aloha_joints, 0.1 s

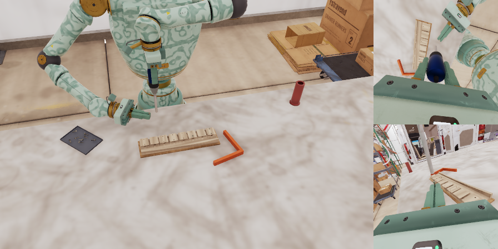R joints 13 50 -51 104 -20 31 -143, 389 -104 844, 41 91 -5, 91 -41 0, 2. L joints 111 1 -95 92 135 -103 32, 405 -67 1038, 0 0 -100, -100 -1 0, 37. Torso joints 317. Base. Camera 1365 -165 1711, -71 16 -69, 22 98 0
[1.938, 0.023, -1.657, 1.605, 2.357, -1.791, 0.555, 0.34, 0.233, 0.873, -0.886, 1.809, -0.352, 0.543, -2.498, 0.02, 0.317, 0.000, 0.000, 0.000]

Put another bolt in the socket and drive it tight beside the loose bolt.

[1.939, 0.025, -1.655, 1.608, 2.356, -1.790, 0.556, 0.25, 0.284, 0.821, -0.929, 1.802, -0.370, 0.477, -2.449, 0.00, 0.317, 0.000, 0.000, 0.000]
